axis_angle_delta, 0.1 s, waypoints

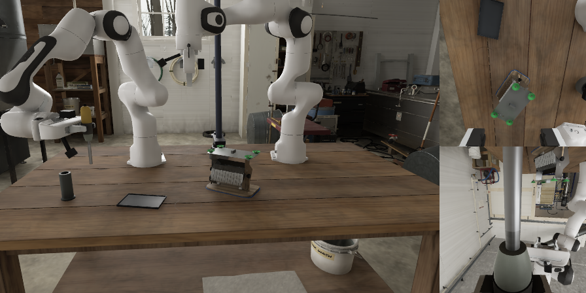R 483 -480 269, 20 98 -1, -98 20 0, 32. L 397 -143 408, 0 0 -100, -100 0 0, 54. Camera 1491 -138 473, -96 9 -27, 9 100 1

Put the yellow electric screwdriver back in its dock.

right position: -2.8 -8.1 -0.7; rotation: 0.12 0.00 -0.99 2.5; gripper: 0.0
left position: 0.0 0.0 0.0; rotation: 0.25 -0.74 -0.63 0.2
